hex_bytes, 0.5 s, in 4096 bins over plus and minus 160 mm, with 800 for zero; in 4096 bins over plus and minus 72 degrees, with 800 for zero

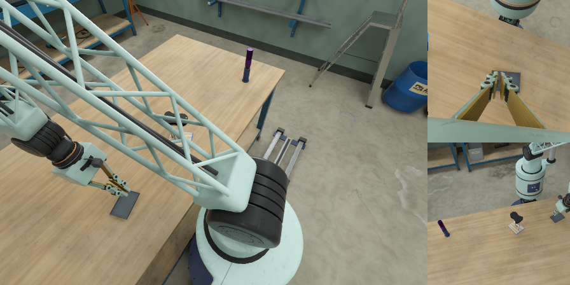R -362 741 293, 33 94 -8, -30 3 -95, 6. Base. Camera 825, 0 81 58, 100 0 0

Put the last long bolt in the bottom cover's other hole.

91A4DA6146D39ECA8EF8A800800800
